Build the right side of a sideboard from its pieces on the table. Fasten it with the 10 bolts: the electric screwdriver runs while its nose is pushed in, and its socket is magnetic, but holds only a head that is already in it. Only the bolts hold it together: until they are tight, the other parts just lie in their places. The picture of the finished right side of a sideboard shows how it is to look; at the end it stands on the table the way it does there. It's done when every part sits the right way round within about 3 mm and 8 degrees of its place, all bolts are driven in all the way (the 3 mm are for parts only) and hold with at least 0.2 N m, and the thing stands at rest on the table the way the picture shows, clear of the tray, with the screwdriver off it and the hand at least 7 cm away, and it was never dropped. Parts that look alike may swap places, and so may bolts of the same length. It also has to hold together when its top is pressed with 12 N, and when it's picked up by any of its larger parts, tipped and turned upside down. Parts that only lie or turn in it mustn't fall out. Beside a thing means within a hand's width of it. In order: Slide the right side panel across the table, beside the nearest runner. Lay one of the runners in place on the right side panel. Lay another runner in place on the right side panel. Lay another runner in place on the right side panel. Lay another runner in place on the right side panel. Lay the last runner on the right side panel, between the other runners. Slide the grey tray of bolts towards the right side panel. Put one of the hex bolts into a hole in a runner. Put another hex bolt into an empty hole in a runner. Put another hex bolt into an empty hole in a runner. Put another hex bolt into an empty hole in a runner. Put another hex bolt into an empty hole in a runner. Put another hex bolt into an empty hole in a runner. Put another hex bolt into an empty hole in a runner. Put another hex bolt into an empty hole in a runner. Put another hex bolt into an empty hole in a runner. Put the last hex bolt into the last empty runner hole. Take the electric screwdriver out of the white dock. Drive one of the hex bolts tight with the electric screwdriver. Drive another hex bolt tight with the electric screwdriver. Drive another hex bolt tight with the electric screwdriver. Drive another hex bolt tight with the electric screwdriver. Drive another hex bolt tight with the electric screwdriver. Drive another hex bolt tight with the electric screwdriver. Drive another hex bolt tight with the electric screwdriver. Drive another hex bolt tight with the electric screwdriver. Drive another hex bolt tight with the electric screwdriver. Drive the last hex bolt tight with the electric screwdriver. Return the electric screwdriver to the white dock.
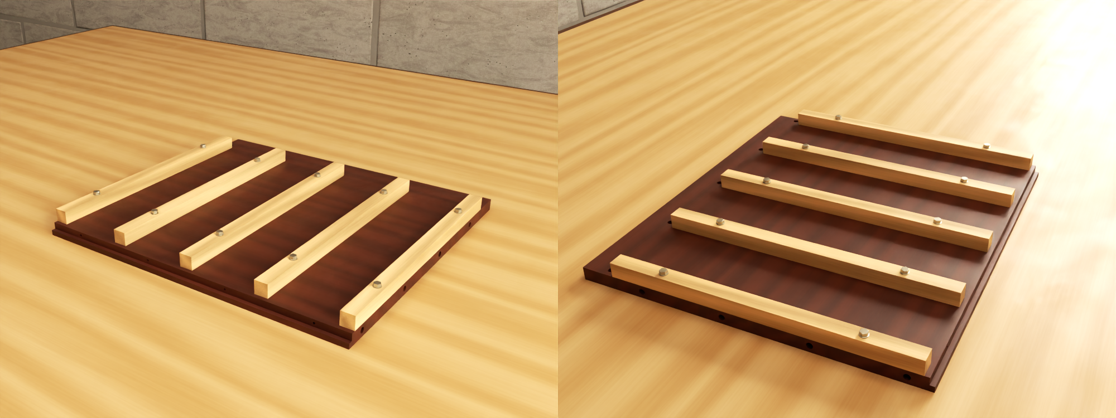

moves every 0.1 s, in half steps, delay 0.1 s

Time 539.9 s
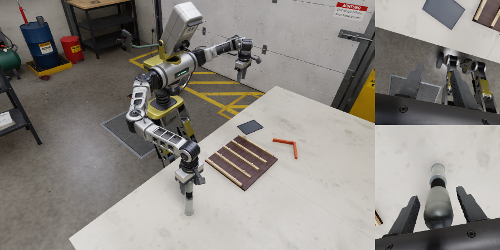C539 R505707401500600500426500432060e449653448 L584673573500600500435500424044e584642642

hold
R500500500499500502460
R500500500499498502460
R500500500500498500460
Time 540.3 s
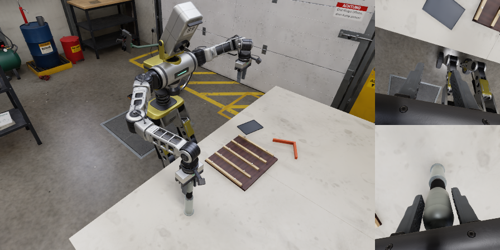C539 R504707401499600500427499432035e449653448 L584673573501600500435500424044e584642642

R500500500501500498490
R500500500500500500490
R502500501500500500490
hold
